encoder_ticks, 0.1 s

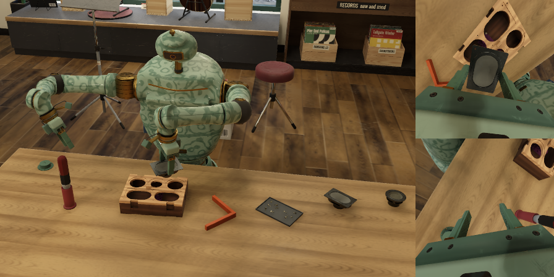R joints 113 86 -84 105 -98 111 -149, 460 -389 147, 0 44 -90, 69 65 31, 64. L joints 122 13 -89 68 -112 122 -39, 589 47 184, -14 -9 -99, -80 -57 17, 68. Torso joints 155. Base. Camera 1924 413 1089, -85 -14 -50, -17 99 1
3337,3021,1096,3248,928,3314,348,64,3431,2201,1033,2827,777,3435,1602,68,155,0,0,2048

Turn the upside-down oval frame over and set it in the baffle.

3322,3053,1087,3255,816,3347,313,64,3430,2186,993,2832,763,3396,1458,58,155,0,0,2048
